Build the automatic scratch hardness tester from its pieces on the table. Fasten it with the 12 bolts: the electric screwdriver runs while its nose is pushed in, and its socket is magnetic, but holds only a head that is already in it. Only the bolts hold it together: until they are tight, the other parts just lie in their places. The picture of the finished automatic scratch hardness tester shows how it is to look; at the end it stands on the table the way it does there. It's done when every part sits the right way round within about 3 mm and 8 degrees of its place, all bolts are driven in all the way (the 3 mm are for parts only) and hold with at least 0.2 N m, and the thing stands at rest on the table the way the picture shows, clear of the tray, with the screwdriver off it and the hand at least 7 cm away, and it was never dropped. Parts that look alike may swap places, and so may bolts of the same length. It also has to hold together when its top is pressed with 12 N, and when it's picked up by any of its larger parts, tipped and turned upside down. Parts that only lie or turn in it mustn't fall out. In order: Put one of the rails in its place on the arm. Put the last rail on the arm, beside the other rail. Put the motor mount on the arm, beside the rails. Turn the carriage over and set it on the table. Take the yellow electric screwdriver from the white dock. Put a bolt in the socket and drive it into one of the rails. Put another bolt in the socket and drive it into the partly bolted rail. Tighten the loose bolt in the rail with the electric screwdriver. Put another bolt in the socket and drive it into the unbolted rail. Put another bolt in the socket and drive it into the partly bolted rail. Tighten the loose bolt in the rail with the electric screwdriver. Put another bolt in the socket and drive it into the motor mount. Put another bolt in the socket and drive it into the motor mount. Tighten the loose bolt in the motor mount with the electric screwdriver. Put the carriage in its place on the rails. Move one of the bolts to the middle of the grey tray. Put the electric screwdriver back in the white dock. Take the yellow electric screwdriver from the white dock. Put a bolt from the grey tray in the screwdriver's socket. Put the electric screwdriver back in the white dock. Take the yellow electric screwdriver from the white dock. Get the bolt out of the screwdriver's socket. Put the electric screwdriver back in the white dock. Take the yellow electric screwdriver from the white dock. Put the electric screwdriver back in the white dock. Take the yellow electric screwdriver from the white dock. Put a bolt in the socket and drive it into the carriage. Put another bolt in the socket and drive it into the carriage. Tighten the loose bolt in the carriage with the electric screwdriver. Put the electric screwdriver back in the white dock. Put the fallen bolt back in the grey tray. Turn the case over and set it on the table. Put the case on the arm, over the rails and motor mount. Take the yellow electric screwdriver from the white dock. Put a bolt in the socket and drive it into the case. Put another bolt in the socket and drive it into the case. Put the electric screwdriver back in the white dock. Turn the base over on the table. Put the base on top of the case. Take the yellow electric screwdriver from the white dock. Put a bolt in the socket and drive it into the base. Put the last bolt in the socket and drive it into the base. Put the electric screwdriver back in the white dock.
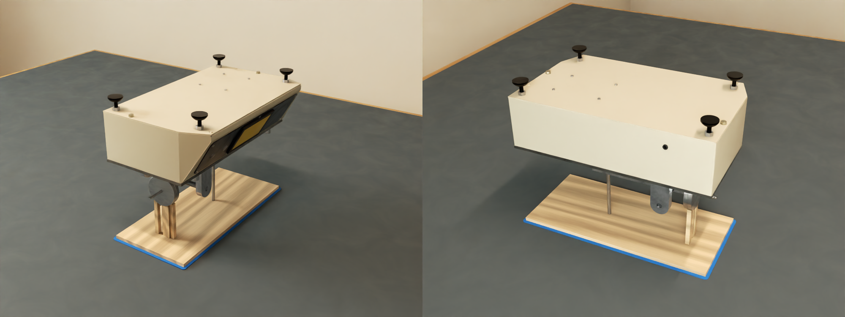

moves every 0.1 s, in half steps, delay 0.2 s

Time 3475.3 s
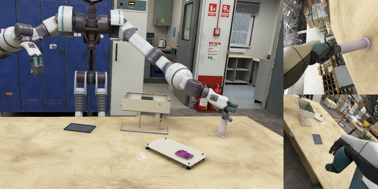C514 R349559608500600500564500423047t521524653i530591655m506592654e252541701 L629589585583539539456505590000t584382598i531442602m507441590e525536687

L498420502i500501495
L500418502i500501495
L502420500i500501495m500499495
L502432500i500501495
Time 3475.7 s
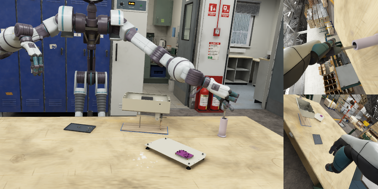C514 R349559608500600500564500423047t521524653i530591655m506592654e252541701 L629574585584539538456505590000t584382598i531444601m507443589e533534694

L500454500i500501495m500499495
L500476500i500501495m500499495
Li500501495m500499495
Li500501495m500499495
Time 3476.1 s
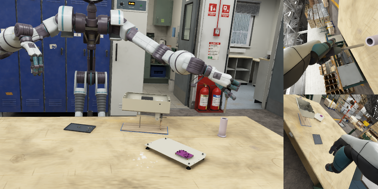C514 R349559609500600500564500423047t521524653i530591655m506592654e252541701 L629560585584539538456505590000t584382598i531445599m507445588e536530696

Li500501495m500499495
L498498500498500502500m500499495
Li500501495m500499495
L500498500m500498495
